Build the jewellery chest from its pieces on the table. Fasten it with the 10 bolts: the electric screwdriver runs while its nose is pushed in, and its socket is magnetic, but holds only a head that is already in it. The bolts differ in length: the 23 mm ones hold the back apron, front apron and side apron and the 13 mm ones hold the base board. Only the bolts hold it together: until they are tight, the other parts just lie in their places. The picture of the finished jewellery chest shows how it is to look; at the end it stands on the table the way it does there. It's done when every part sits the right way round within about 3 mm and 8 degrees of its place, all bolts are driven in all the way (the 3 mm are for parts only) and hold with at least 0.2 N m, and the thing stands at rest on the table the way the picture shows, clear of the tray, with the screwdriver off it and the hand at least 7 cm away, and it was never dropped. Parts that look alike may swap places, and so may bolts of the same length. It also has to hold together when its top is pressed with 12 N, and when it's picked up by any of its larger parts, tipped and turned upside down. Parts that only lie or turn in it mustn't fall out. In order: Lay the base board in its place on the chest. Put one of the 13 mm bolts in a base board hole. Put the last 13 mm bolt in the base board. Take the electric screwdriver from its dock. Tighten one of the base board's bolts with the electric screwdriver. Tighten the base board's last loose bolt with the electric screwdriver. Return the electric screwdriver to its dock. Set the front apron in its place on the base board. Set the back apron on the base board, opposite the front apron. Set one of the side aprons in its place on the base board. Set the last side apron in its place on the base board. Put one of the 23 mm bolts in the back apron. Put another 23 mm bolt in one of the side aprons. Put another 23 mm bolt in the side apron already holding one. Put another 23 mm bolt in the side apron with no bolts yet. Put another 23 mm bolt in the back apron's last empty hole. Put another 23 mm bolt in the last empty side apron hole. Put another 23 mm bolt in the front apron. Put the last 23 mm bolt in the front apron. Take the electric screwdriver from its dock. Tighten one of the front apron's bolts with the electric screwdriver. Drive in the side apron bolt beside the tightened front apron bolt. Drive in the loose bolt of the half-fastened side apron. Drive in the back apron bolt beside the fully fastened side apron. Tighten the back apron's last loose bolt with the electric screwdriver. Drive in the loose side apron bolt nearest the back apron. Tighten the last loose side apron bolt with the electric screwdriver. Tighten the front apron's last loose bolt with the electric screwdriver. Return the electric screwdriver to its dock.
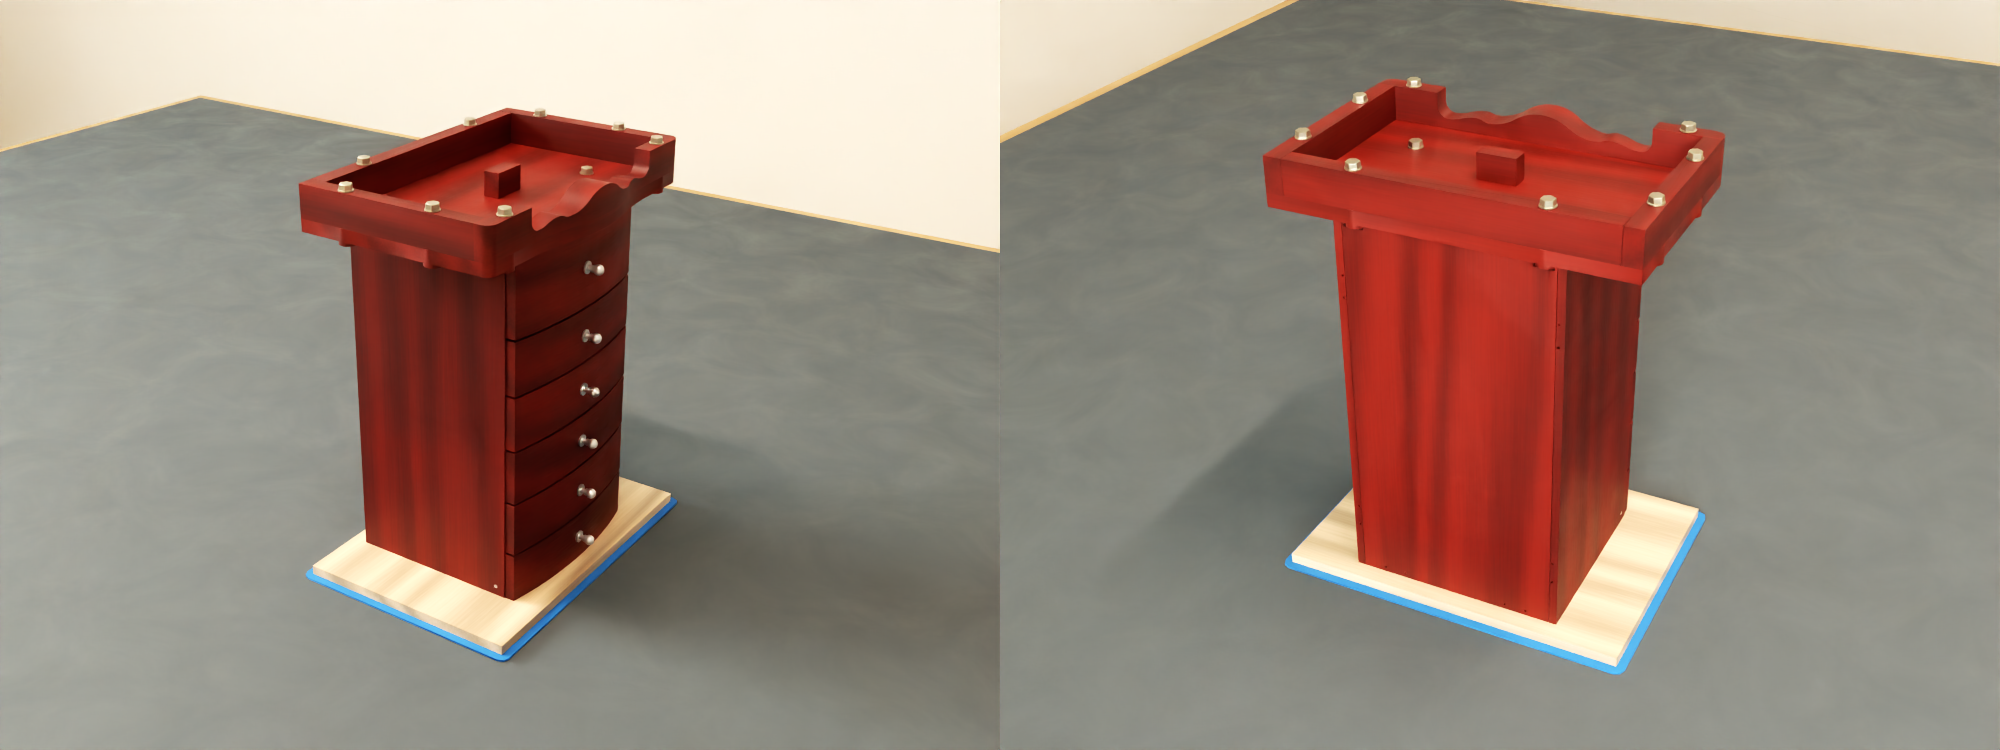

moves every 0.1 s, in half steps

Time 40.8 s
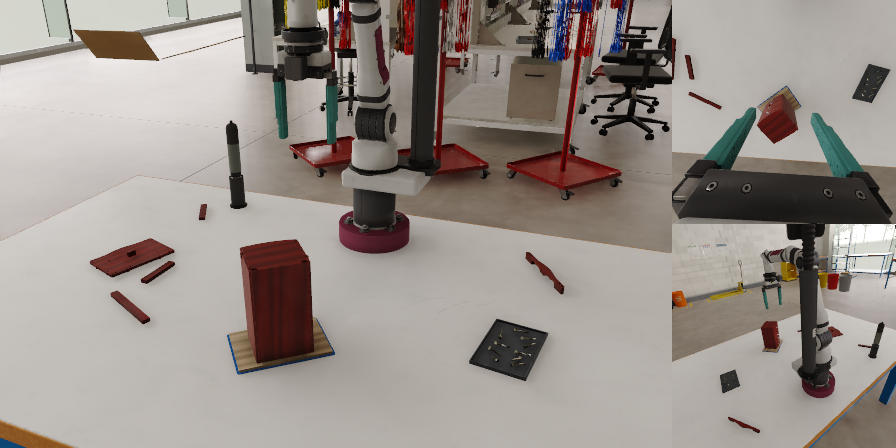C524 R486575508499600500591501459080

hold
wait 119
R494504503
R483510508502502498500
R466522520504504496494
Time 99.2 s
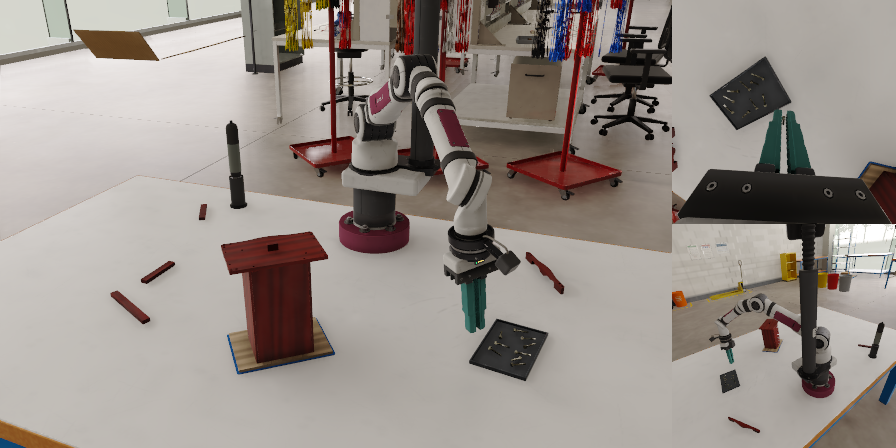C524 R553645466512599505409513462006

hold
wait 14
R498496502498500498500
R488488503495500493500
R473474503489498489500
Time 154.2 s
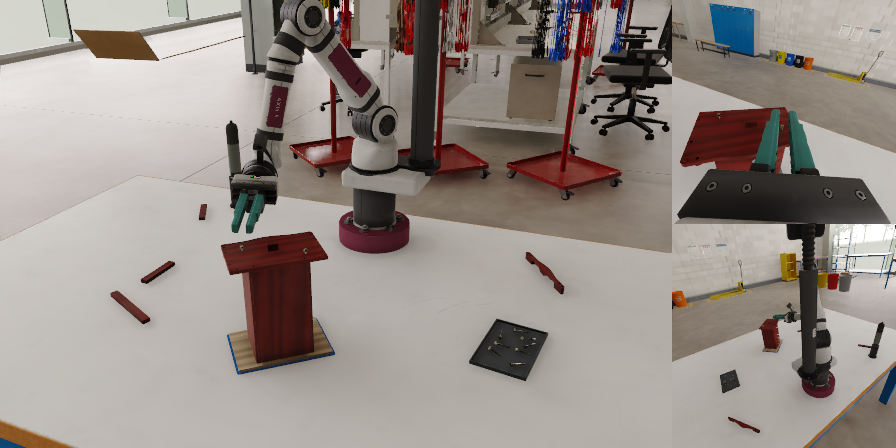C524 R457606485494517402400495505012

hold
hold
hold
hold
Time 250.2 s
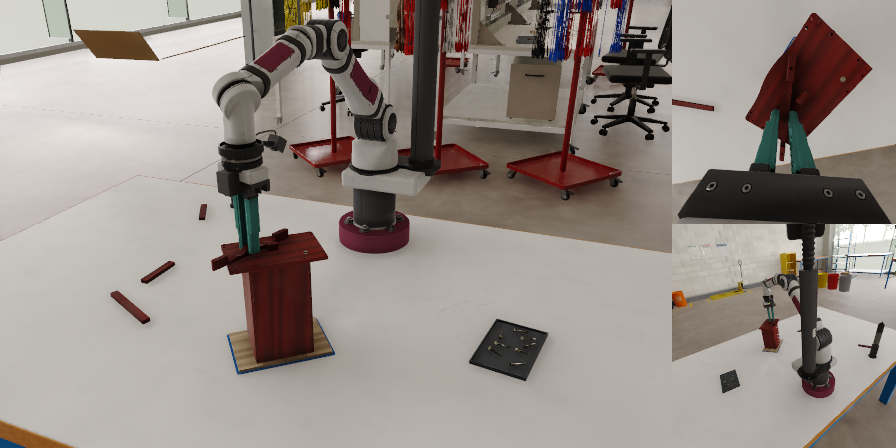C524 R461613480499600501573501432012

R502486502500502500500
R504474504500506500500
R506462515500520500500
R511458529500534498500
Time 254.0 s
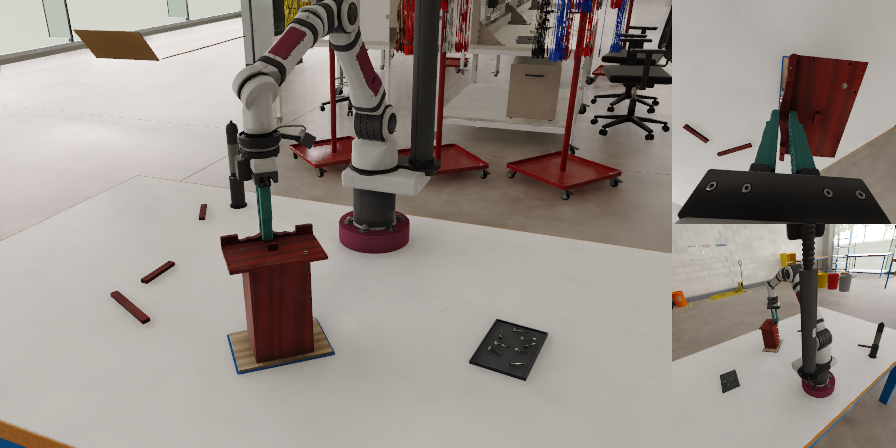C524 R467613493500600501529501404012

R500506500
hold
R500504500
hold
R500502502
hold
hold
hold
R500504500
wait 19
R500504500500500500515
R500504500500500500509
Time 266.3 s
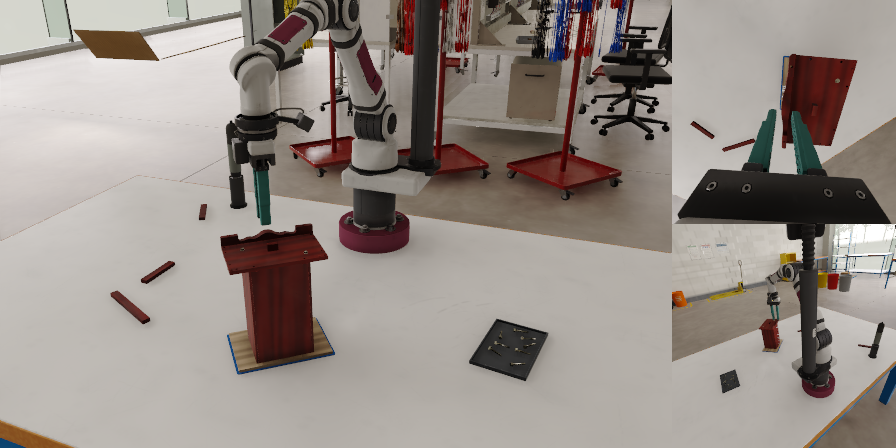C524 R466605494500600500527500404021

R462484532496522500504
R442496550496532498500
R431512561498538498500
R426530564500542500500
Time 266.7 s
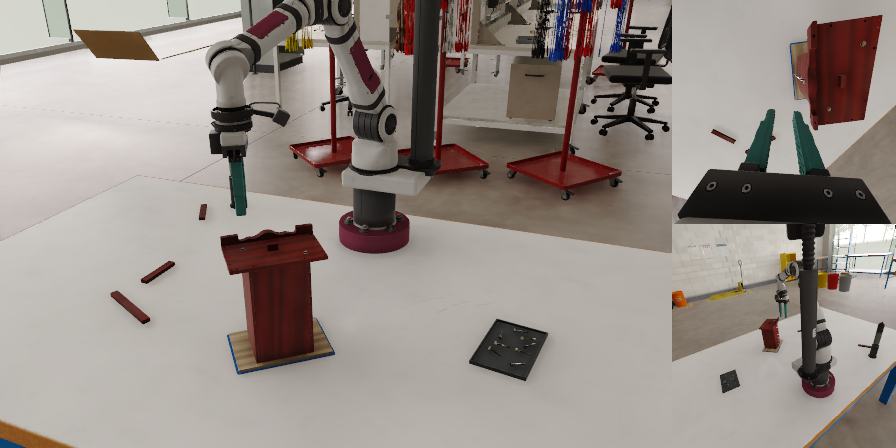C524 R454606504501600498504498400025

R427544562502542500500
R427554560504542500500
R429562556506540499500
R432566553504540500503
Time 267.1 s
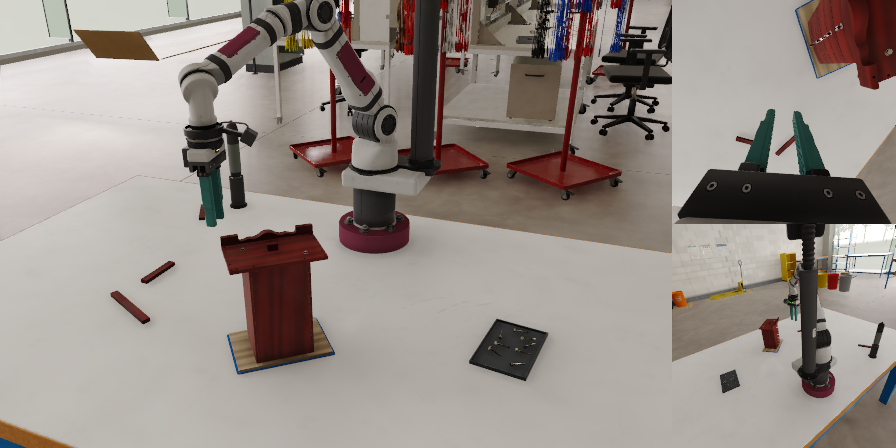C524 R439617516503600500475500403025

R432568551504540500500
R434572549504538502496
R434574547502536502497
R437574545502536502500
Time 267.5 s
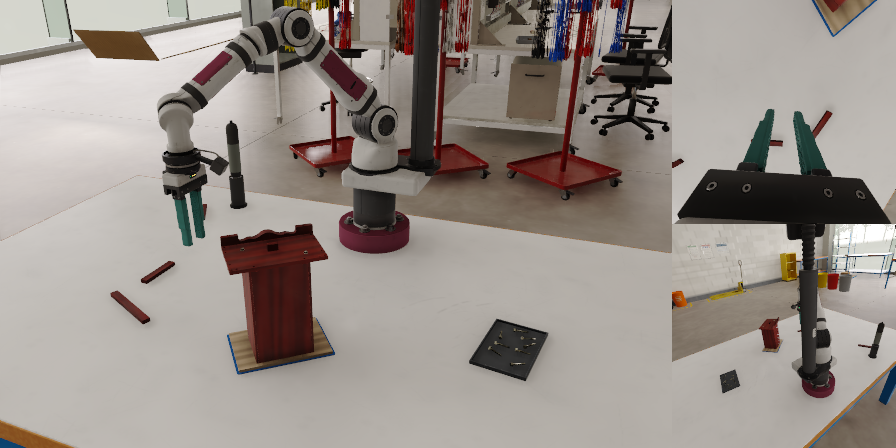C524 R425632526503600500450502413025

R437574545502538502500
R439574543502536504500
R441572542500534504500
R452560535500528504500
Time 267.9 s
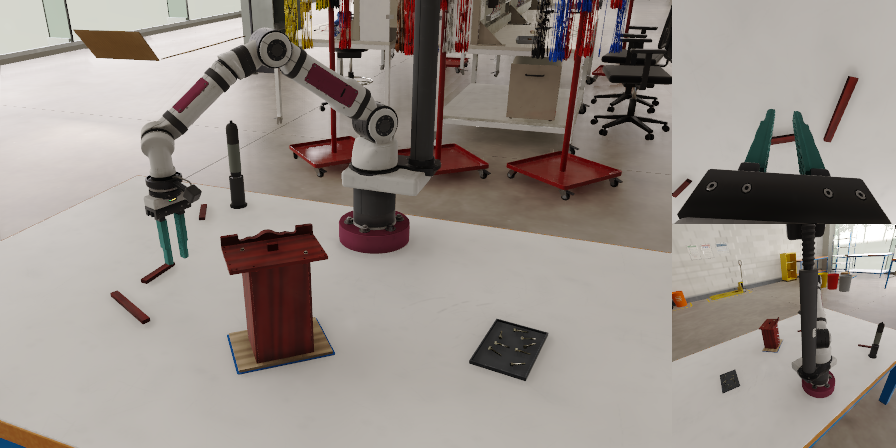C524 R413647535503600500430502428025

R467542524500520504500
R483524512
hold
hold
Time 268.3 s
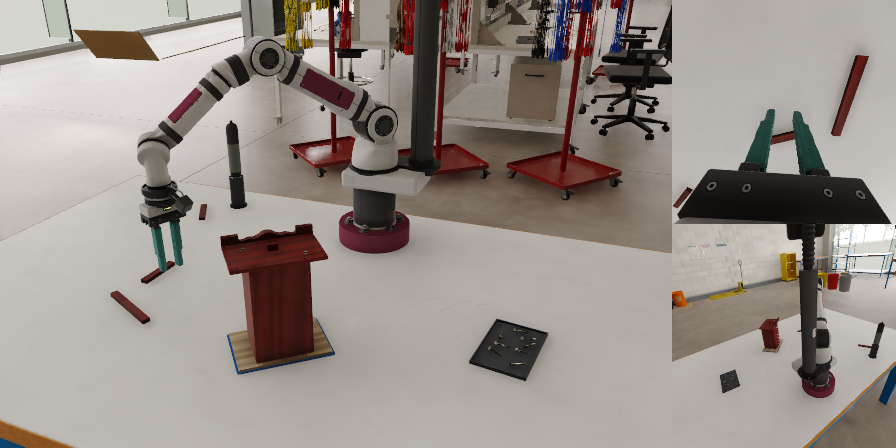C524 R410651537501600500426501433025

R500500500
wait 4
R500500500500502500500
hold
hold
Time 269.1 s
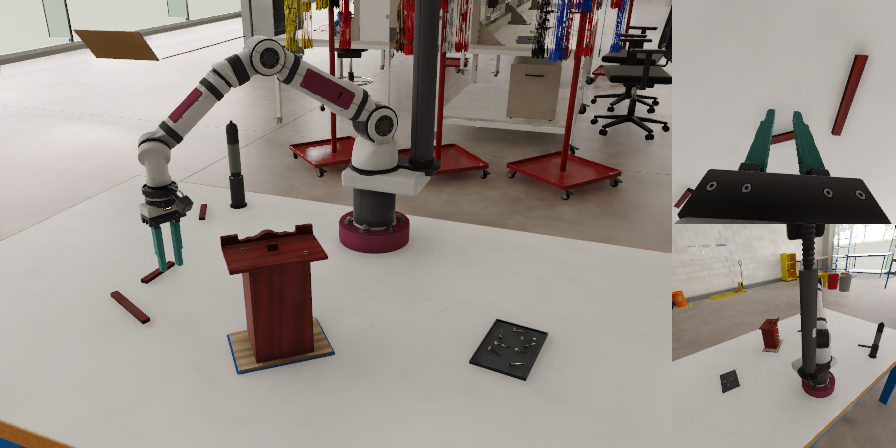C524 R410651537501600500426501433025

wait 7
R497500492502500500500
R494500479506500503500
R489502456509500505505
R484502430513500508500
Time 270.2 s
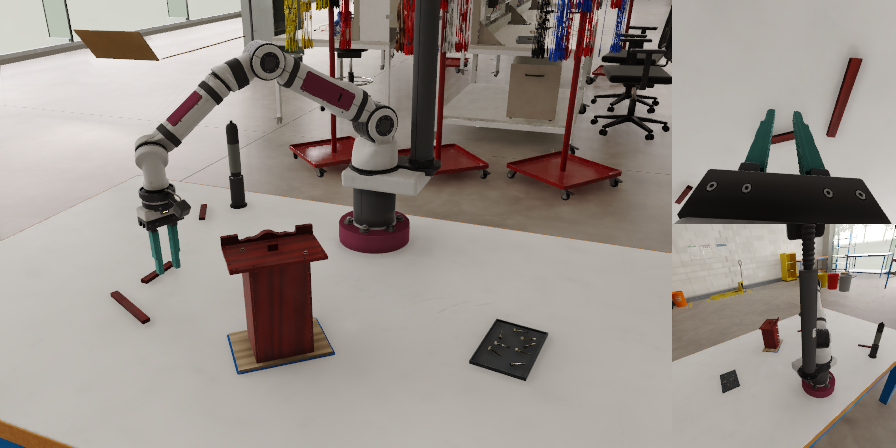C524 R408651533499600504426502433026

R480504413515500510500
R478506405517500512500
R480512411515500514500
R483516422510500515500
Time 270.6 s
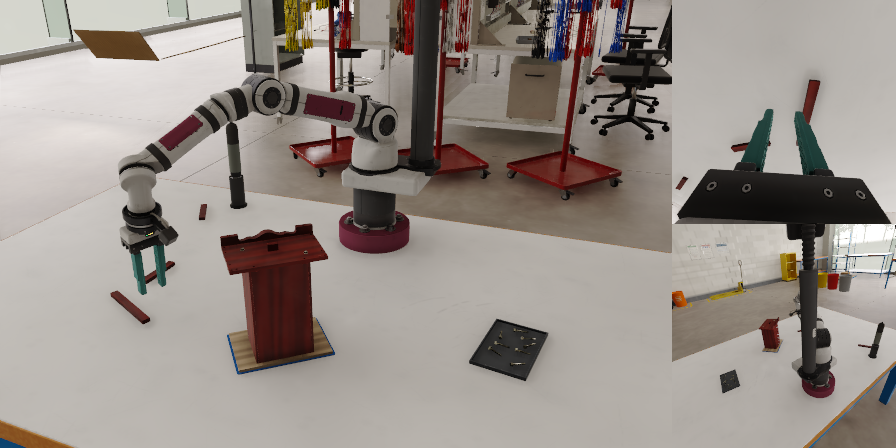C524 R405652517493599514425505434030

R487520436506500515500
R489522453505500513503
R493526471501500508500
R496530485499500506495
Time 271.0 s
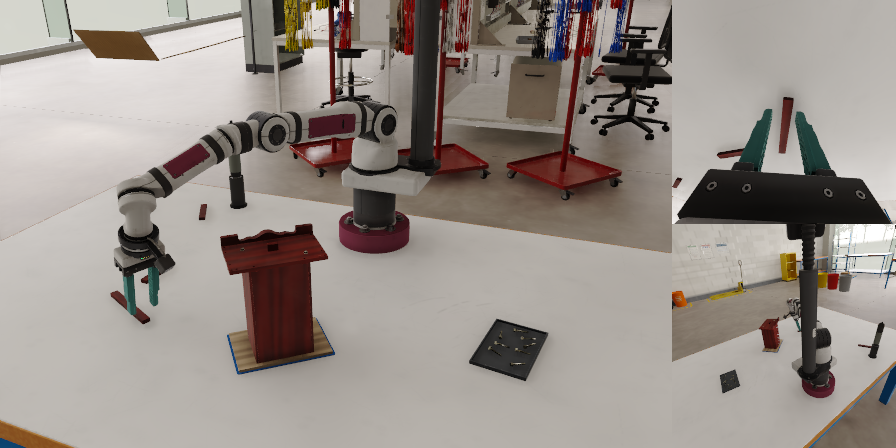C524 R403656505485597520425502434033

R497526492
R498520496
R498512498
hold
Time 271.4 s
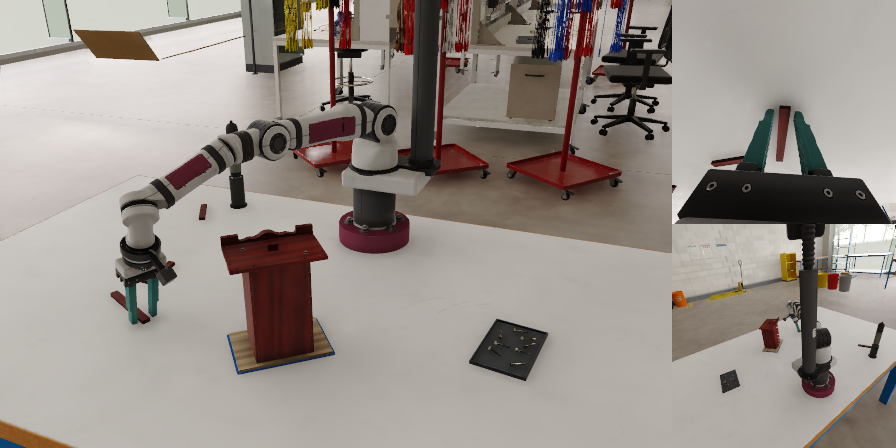C524 R403661504483597520425500434028

hold
hold
R500500500
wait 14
R500500500500500500471
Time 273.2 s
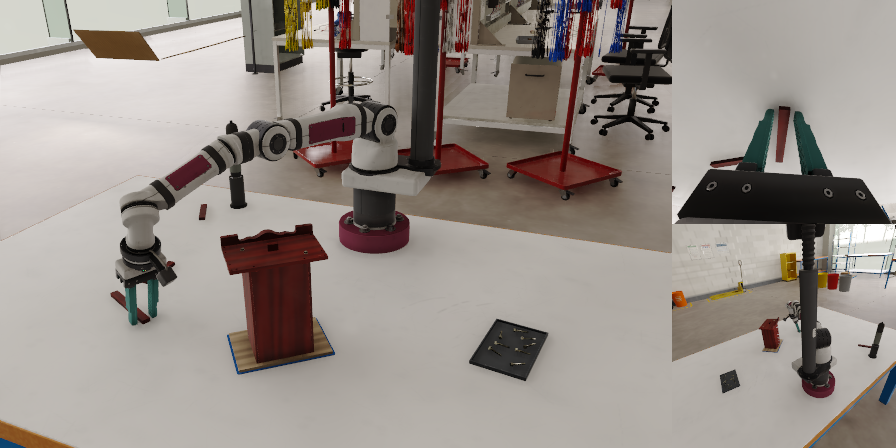C524 R403661504483597519425500434028

hold
hold
hold
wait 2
R500498500
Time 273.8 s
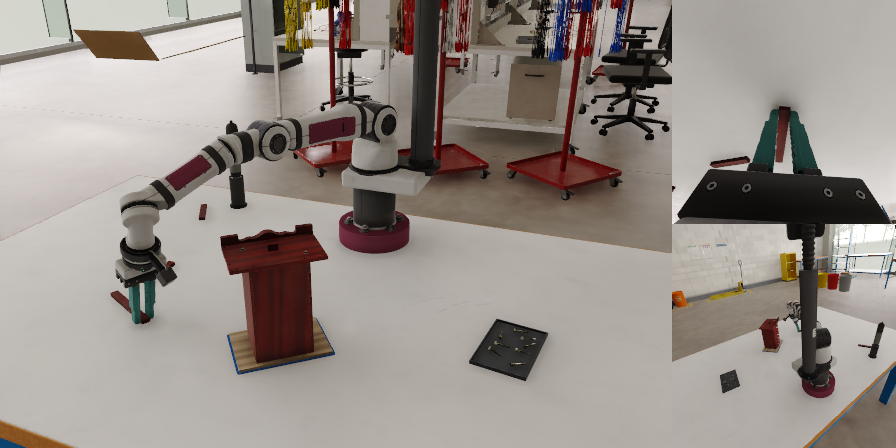C524 R403661504483597519425500434015

R500492500
R500482500
R500472500
R500468500
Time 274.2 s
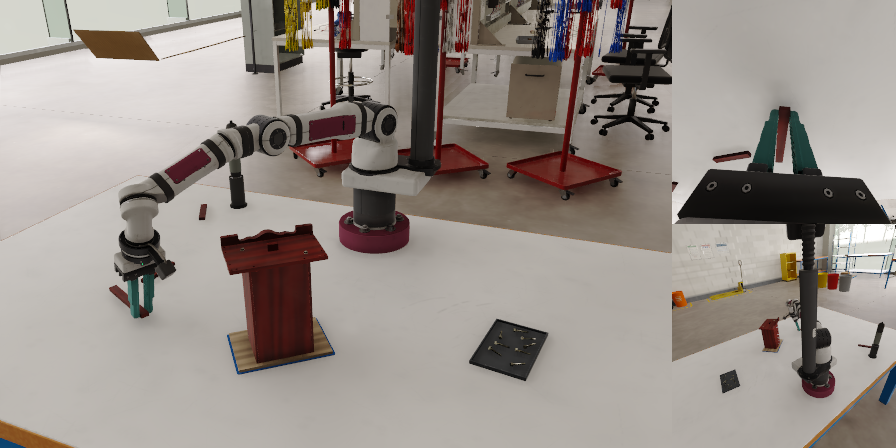C524 R402657504483597519425500434015

R500474502
R500484502
R500492500
hold
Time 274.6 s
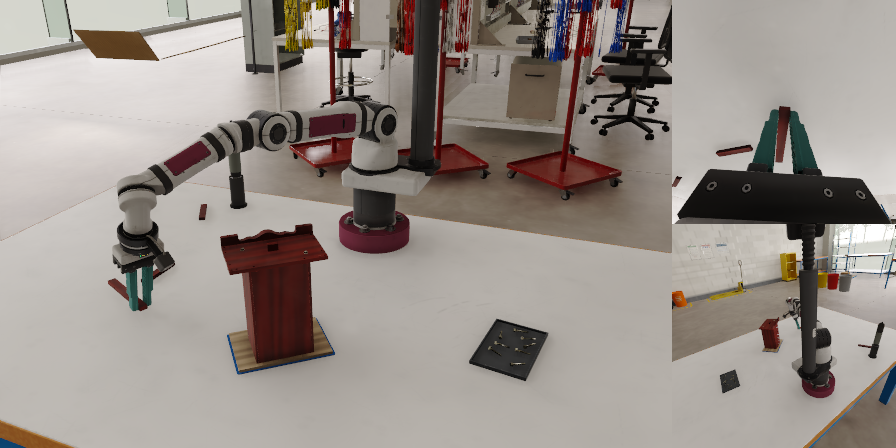C524 R402654504483597519425500434015

R502500500
hold
hold
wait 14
R500496500500500498500
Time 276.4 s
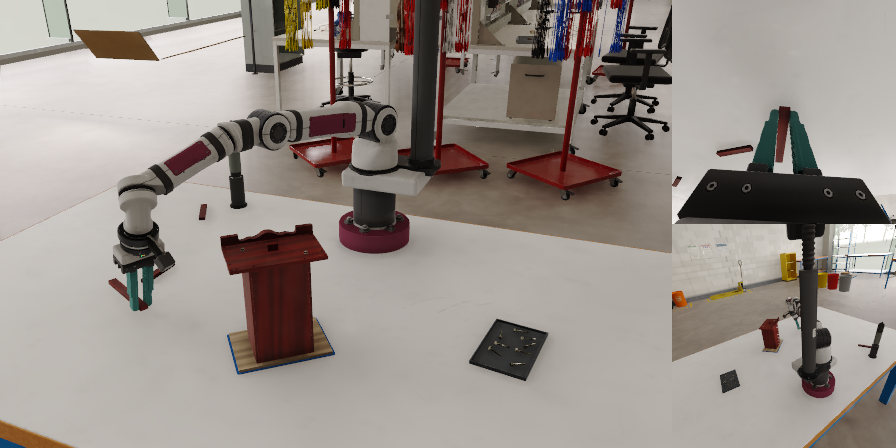C524 R403654504483597519425500434015

R506486501500498496500
R520474502499494490500
R546460505496488477500
R573450512494482465500
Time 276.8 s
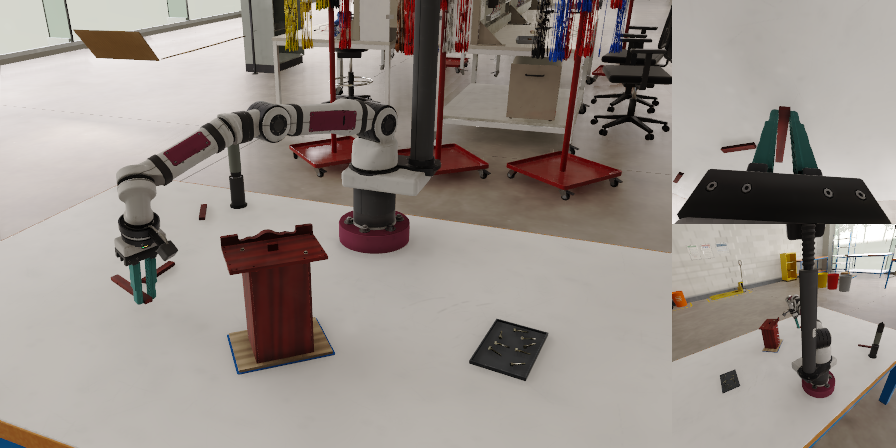C524 R407649504489598518428505431015

R595446515491476455500
R609446516488472448500
R613450519486470446500
R614450521484468448500
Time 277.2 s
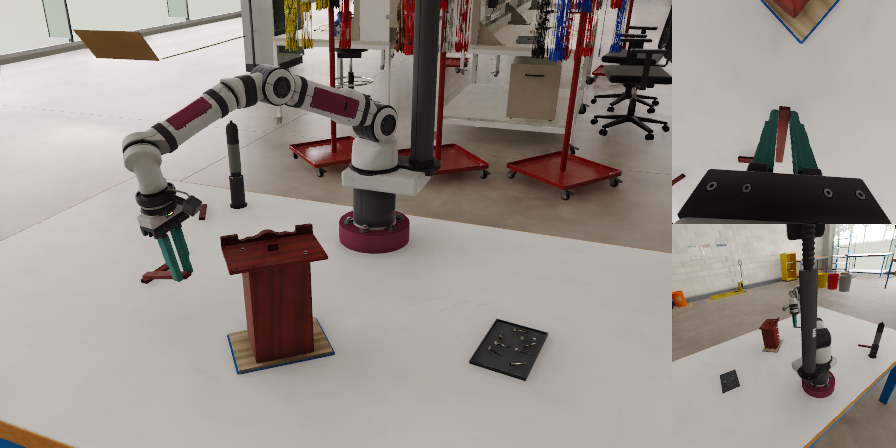C524 R427639508518598510446518418015

R615450519480468447500
R615448519478468447500
R615450519474468445500
R617450517470468442500
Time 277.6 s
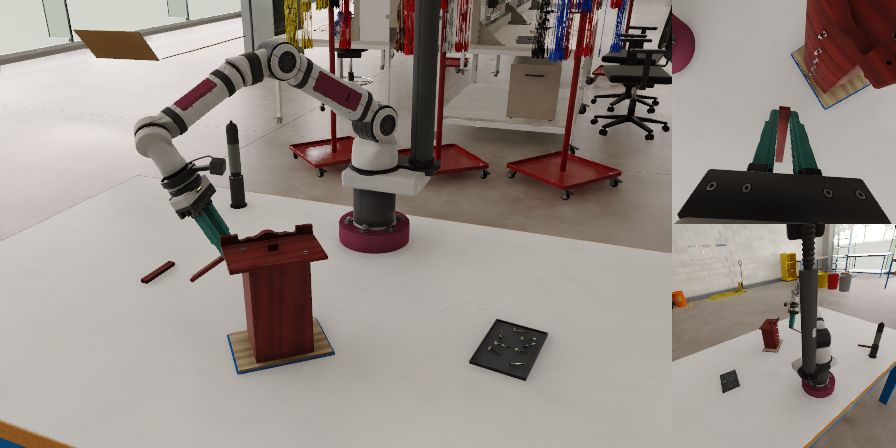C524 R450629511549587503473518405015

R617452515466468440500
R613452513462470439500
R609454512461472437500
R602456509459472439500
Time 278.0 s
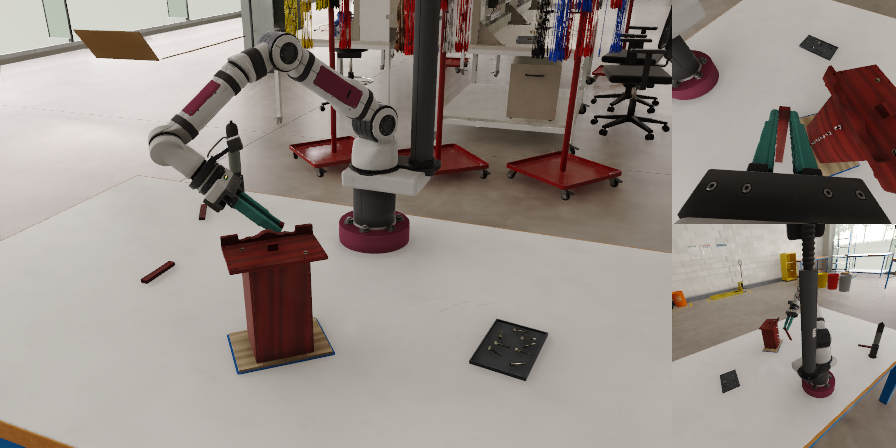C524 R473619514579561497498498400015

R590458502456474443500
R579460497449476448500
R563466491440480459500
R550472485433484470500
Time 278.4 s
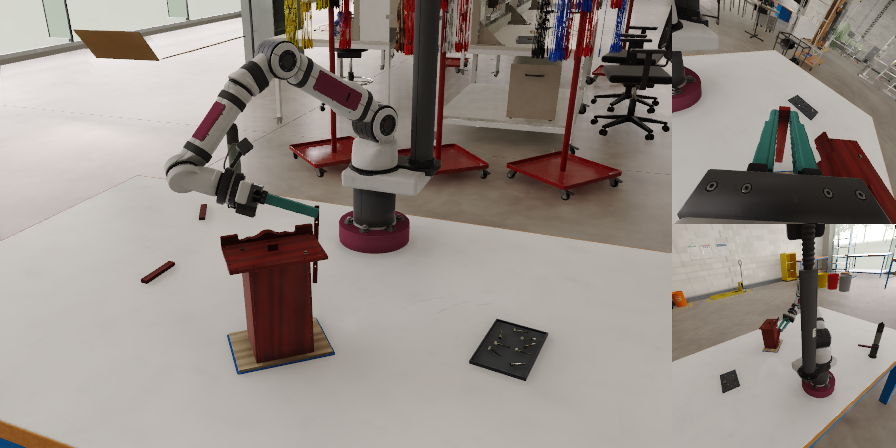C524 R489611514596529497509462408015

R536478482430486480500
R527480479427490486500
R521480476427498488500
R517480474429508490500
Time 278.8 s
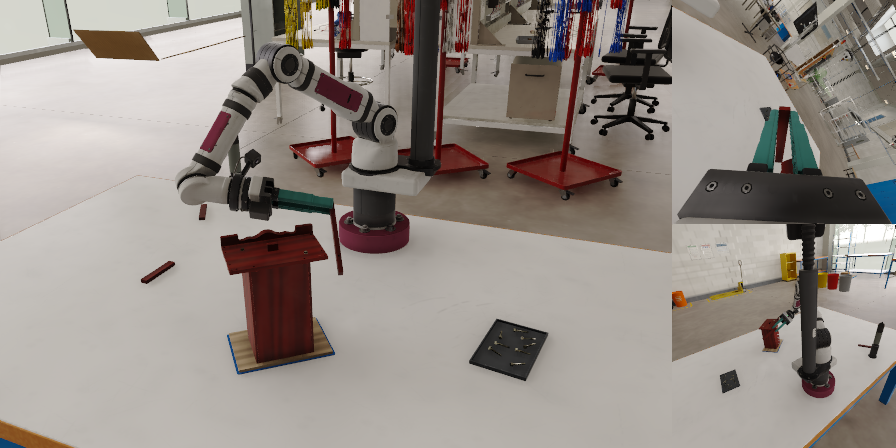C524 R496607510599515493507421439015

R515478472433524490500
R514476467440538493500
R508476465450550496500
R500482466458558501500
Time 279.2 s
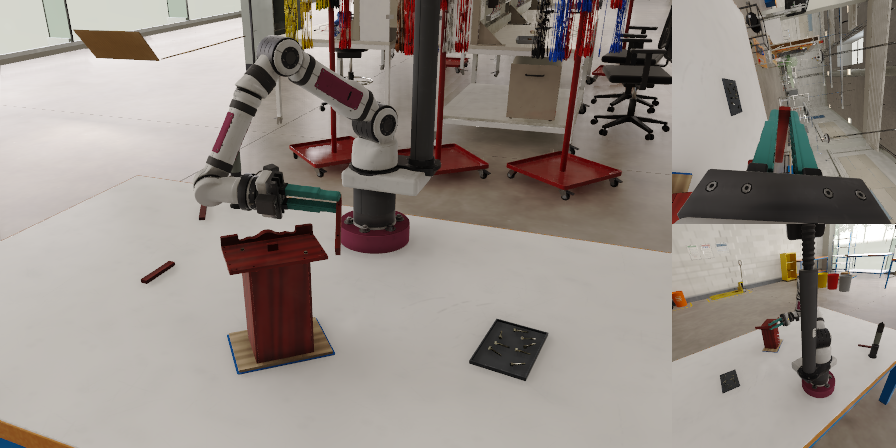C524 R498602504594501466493403478015

R491490469469562507500
R483498474479560510500
R478506481489556511500
R477512487497550512500
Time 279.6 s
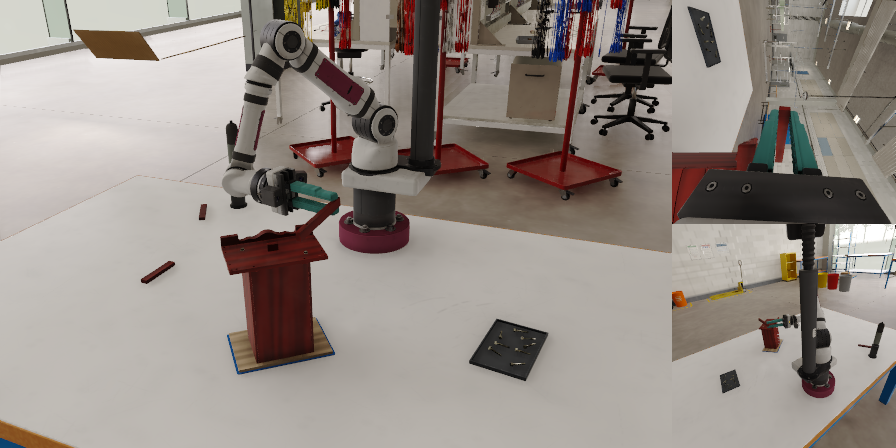C524 R496601499572497431494400498015

R479520492501542510500
R483528494501530508500
R490534497502518504500
R496534500502508502500
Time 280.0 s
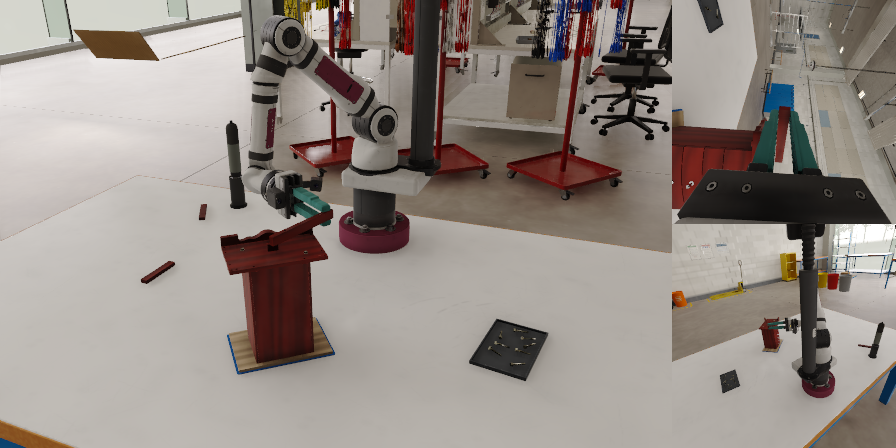C524 R492606497554500416499400499015

R500526500
R500516500
R500508500
hold
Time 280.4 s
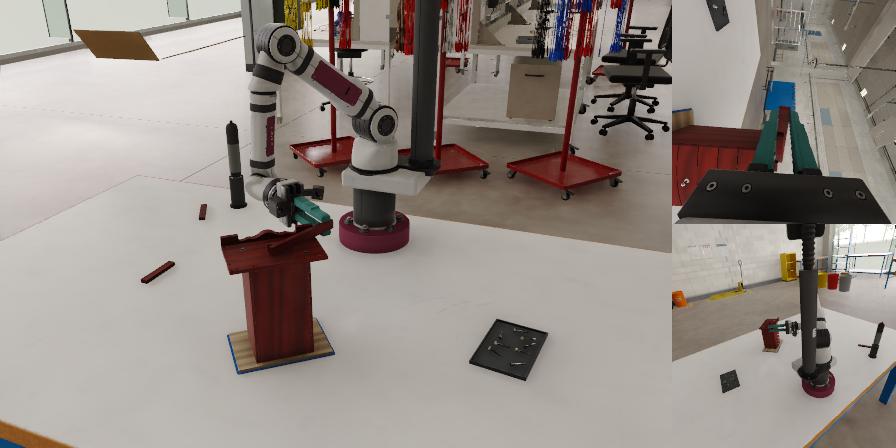C524 R492610497553501415499400499015

hold
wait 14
R500502500
hold
R500504502
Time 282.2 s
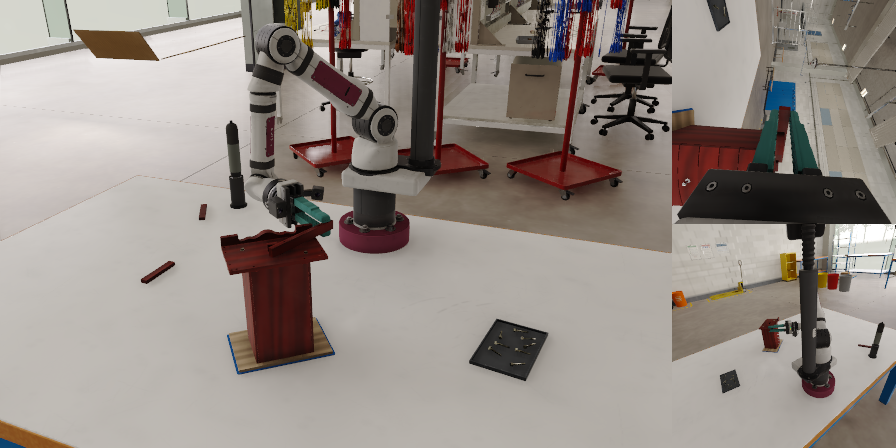C524 R492611497553501415499400499015

R500506502
R500506502500502500515
R500502500500500500512
R500500500500500500500
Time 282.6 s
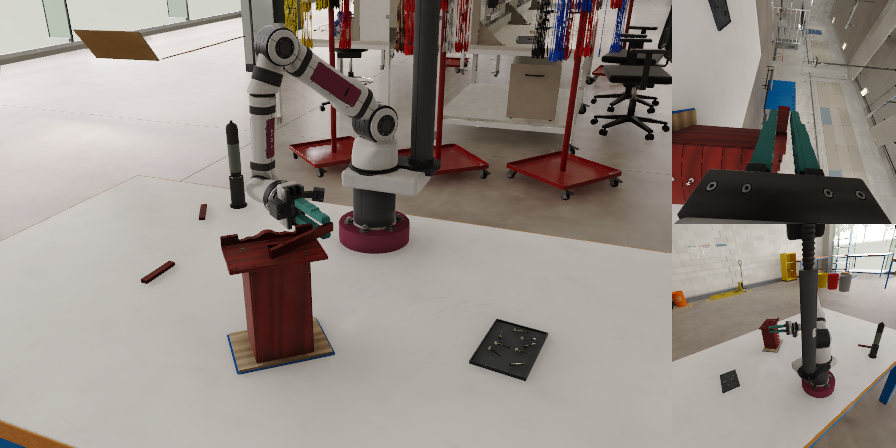C524 R492612498553501415499400499025

hold
hold
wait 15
R500500502
R500500504
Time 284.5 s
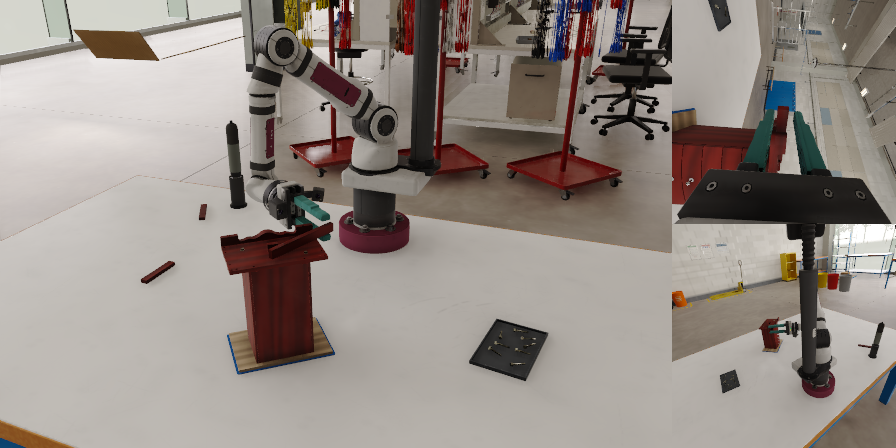C524 R492612498553501415499400499027

R495500508
R492500513
R492496517
R492490517
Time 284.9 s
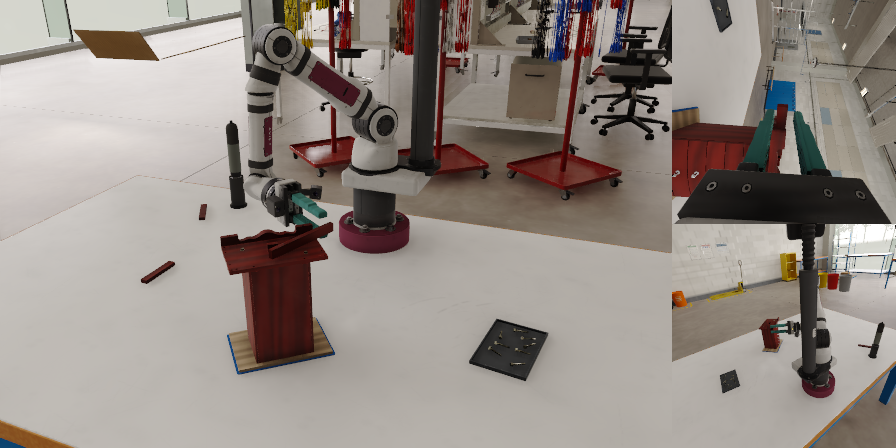C524 R491611501553501415499400499027

R493480511504498502500
R497470506508494505500
R500466500517488510503
R502468496526484515500
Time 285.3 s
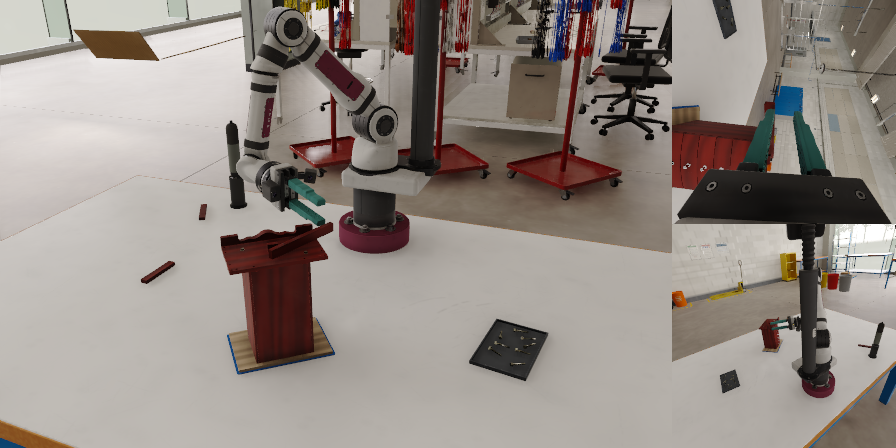C524 R490605502557511419505401490030

R501474494536480522497
R497480492539480527500
R495484487543482531493
R496486485544484535500
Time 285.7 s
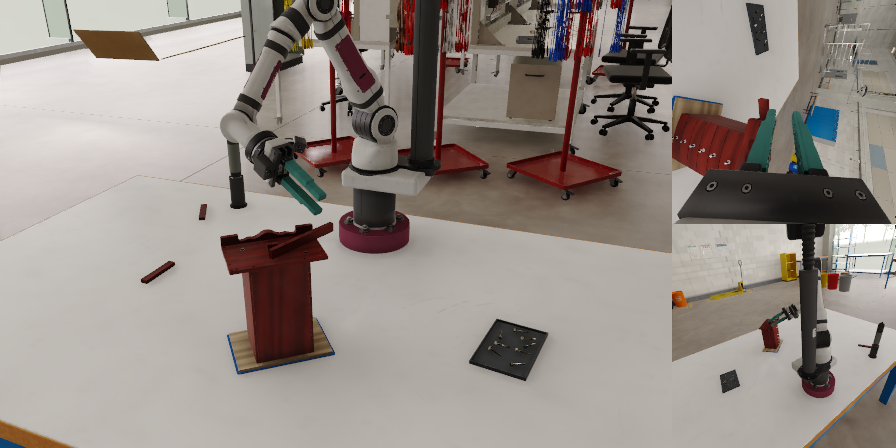C524 R490601500562545435527411465023

R492490483546484537500
R488496481546486539500
R487504476547490544497
R485510474547492546500
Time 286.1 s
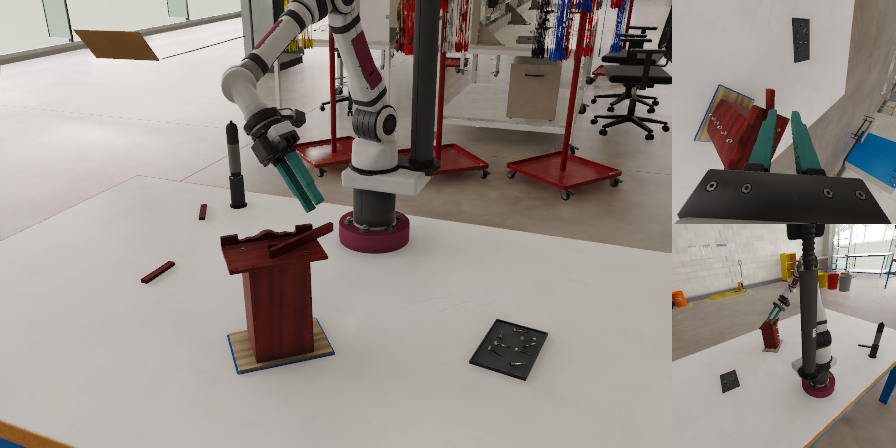C524 R488601495548579462555439443020

R483514472545494547500
R483518472541496549500
R483522474537498548497
R484522478531498544500
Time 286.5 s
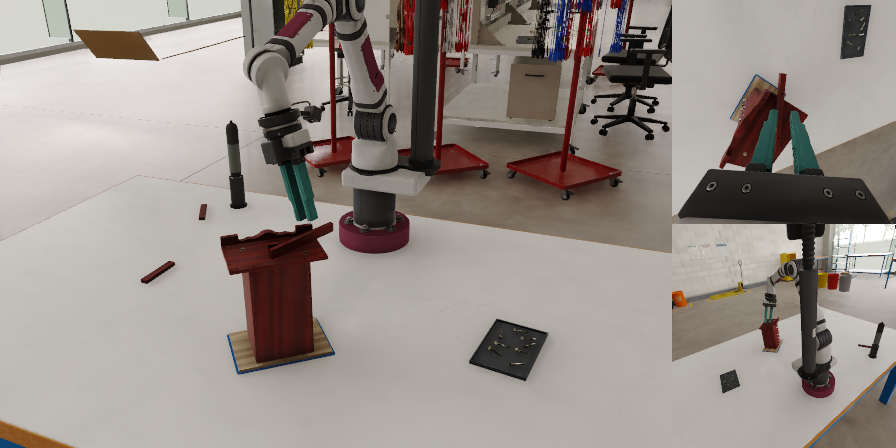C524 R485605489518598489571479433017

R486520482526500537500
R490522485519500530500
R493524489510500519500
R496528496505500511500
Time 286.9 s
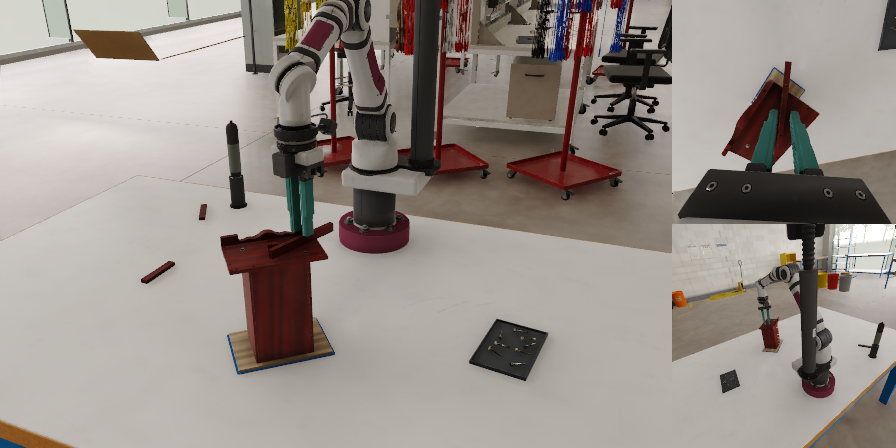C524 R483609486500600500573500432017

R500528500
R500520500
R500512500
hold
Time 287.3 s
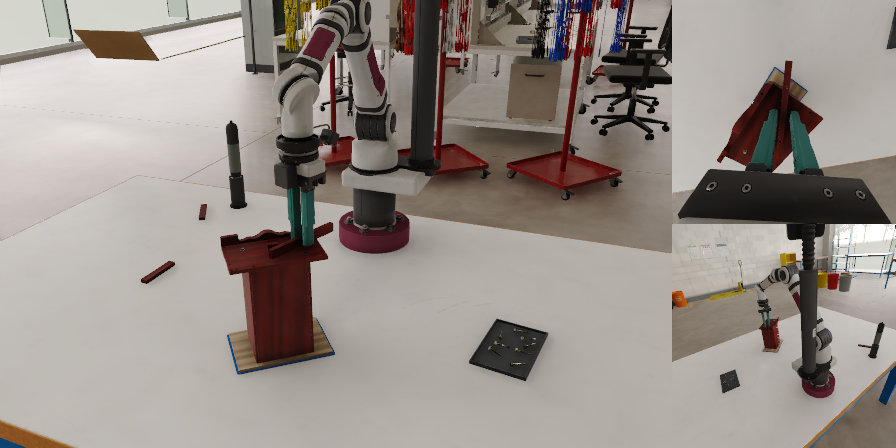C524 R483613486499600501573501432017

hold
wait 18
R500500500500500500483
hold
hold
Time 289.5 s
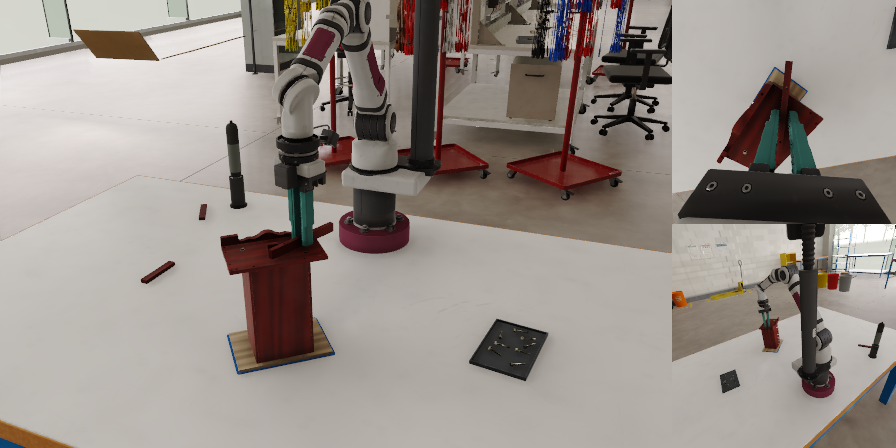C524 R483613486499600501573501432008

hold
R500496500
R500486500
R498474496500504500500
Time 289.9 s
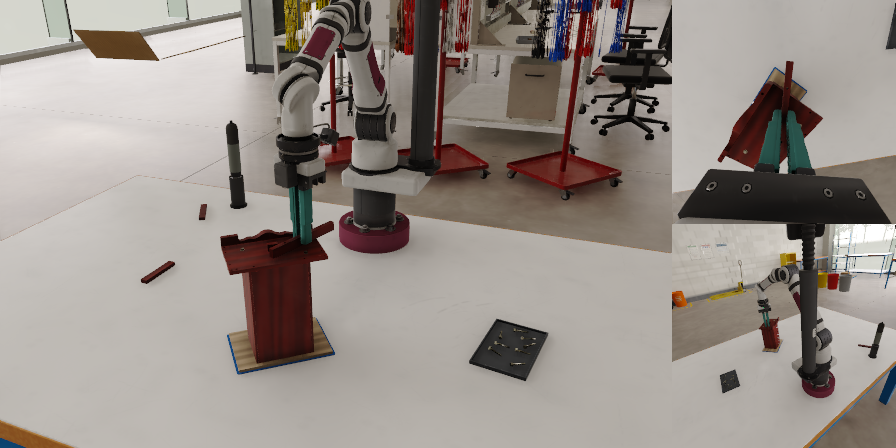C524 R483612486499600501573501432007

R493460487500514498500
R487454474500526498500
R478466459500538498500
R472484449500546500500
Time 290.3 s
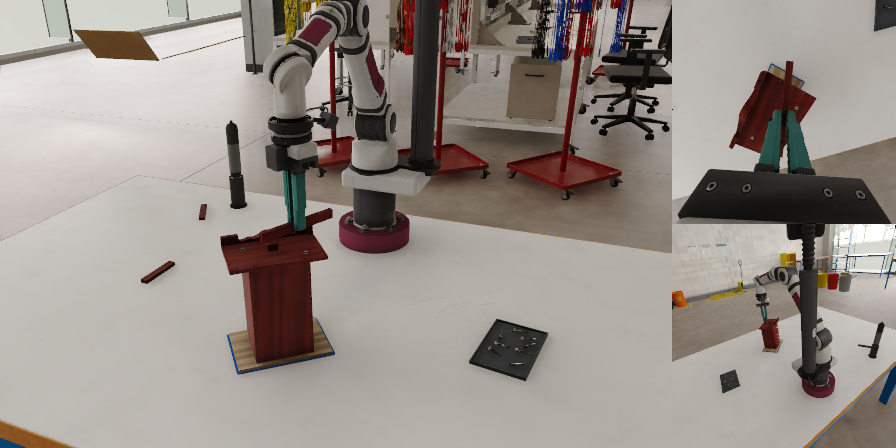C524 R480604482501600501560501420007

R470500446500548500500
R473512453498544502500
R478522463498534504500
R483528474498522504500
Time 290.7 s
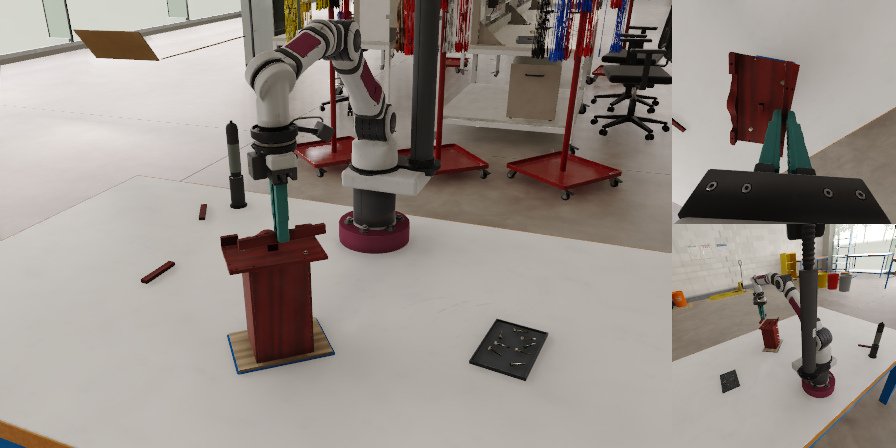C524 R475606472500600502534501406007

R490530485498512502500
R497528494
R500522498
R500514500
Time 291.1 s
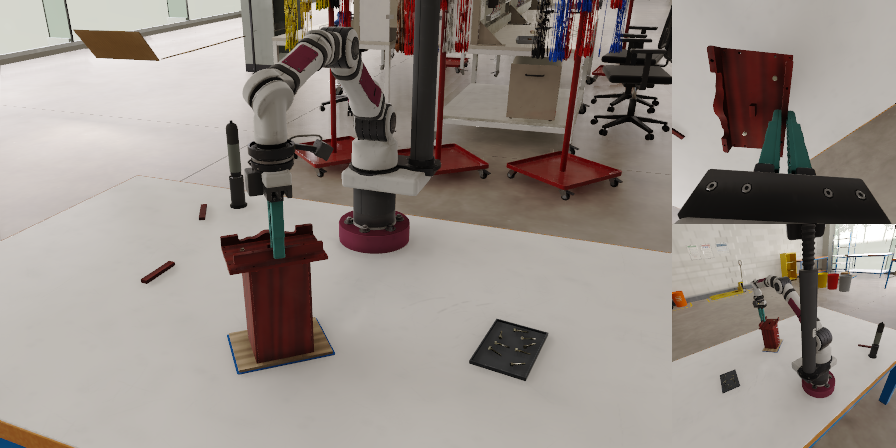C524 R474611470500600501529501404007

hold
hold
hold
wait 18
R500504498
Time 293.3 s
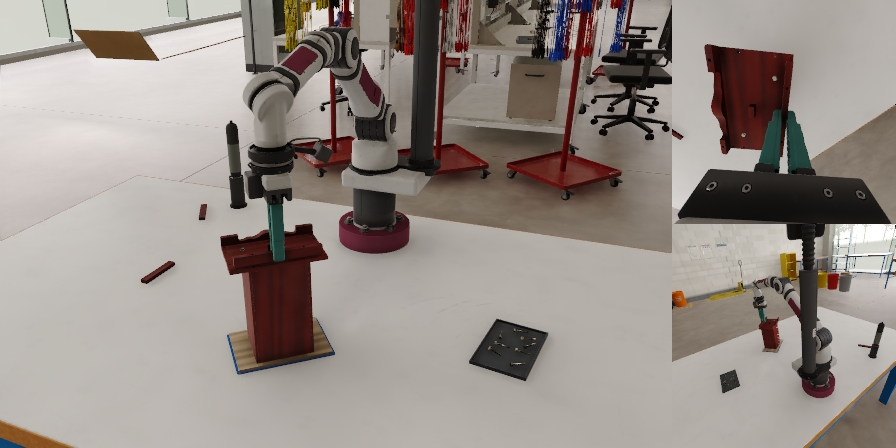C524 R474612470500600501529501404007

R500506498
R500506500498502500500
R500506500
R500504500
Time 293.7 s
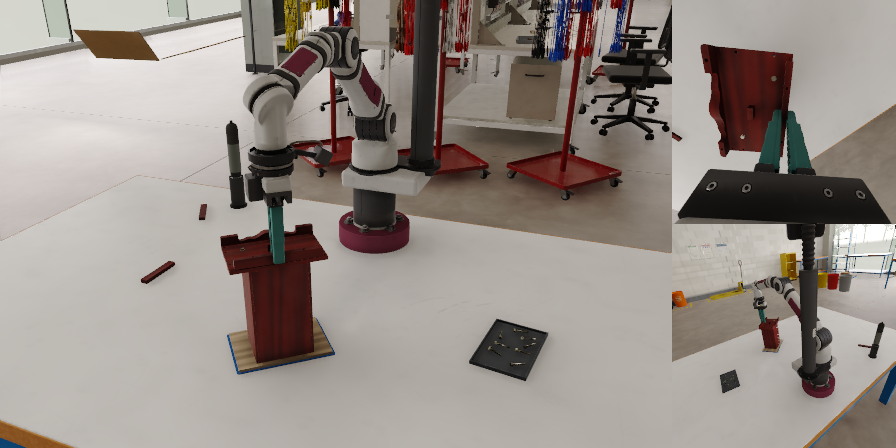C524 R474613470500600500528500404007

R500504500
R498504500500500500500
hold
R496502500
hold
hold
R496500500
R496502500
R498502500
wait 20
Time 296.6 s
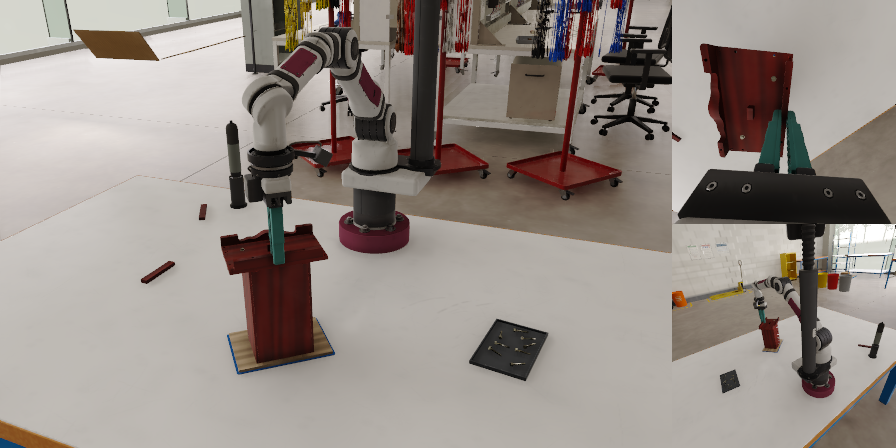C524 R474613470500600500529500404007

R498504500500500500515
R498504500500500500509
R500502500
hold
